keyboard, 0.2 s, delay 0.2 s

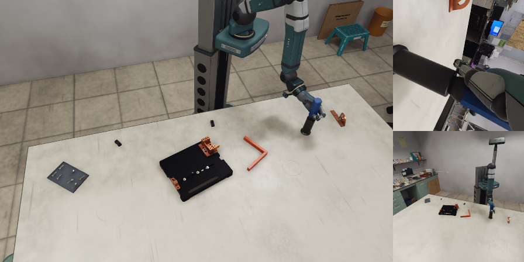R 514 930 840, -14 44 -89, 99 -1 -16, 0, tips 64 97 79, 22 65 96, 5 56 90. Base. Camera 1047, 0 76 65, 100 0 0

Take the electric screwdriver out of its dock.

> d2 f1 s1 index 0 -1 -1
